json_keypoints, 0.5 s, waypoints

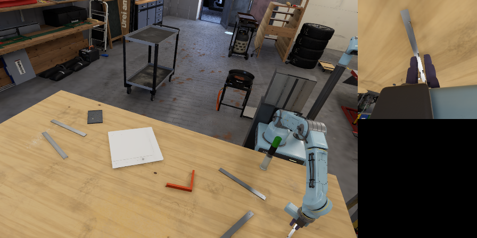R 715 74 785, 0 0 -100, -48 -88 0, 13. Base. Camera 1406 -380 1691, -79 -19 -58, -32 94 12
{"arm": {"points": [715.5, 73.9, 905.4, 723.3, 88.4, 785.4, 707.4, 59.4, 785.4]}, "base": [0.0, 0.0, 0.000]}

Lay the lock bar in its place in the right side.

{"arm": {"points": [715.3, 73.8, 895.5, 720.0, 82.6, 775.5, 710.4, 65.0, 775.6]}, "base": [0.0, -0.1, 0.000]}
